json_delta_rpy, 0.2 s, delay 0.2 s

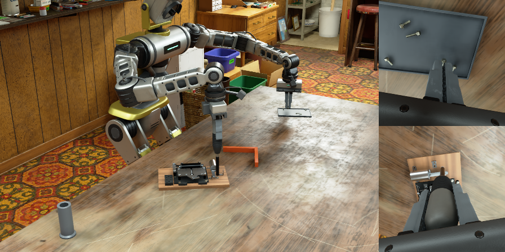R 510 -331 178, 4 3 -100, 67 -74 0, 32. L 463 411 29, -1 3 -100, -94 -33 0, 2. Base. Camera 1278 -1694 853, -50 78 -38, 84 53 -2

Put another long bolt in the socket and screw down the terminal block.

{"right": {"position": {"x": -2.7, "y": 8.0, "z": 22.0}, "rotation": {"roll": -0.1, "pitch": 0.4, "yaw": 4.3}, "grip": 0.00}, "left": {"position": {"x": -1.1, "y": -38.9, "z": 10.8}, "rotation": {"roll": -6.0, "pitch": -0.4, "yaw": -1.3}, "grip": 0.00}}
